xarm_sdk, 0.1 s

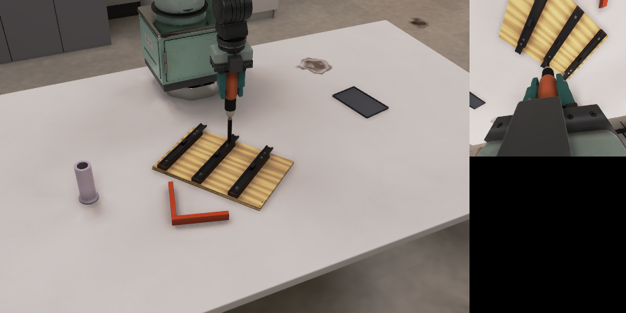R 357 -29 185, 0 0 -100, -16 -99 0, 35. Camera 1382 -508 884, -70 34 -63, 42 91 2
arm.set_servo_cartesian([356.9, -29.2, 184.8, -179.8, 0.0, -9.5])
arm.set_gripper_position(315)

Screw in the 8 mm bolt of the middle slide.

arm.set_servo_cartesian([357.1, -29.3, 185.8, -179.9, -0.2, -9.5])
arm.set_gripper_position(0)
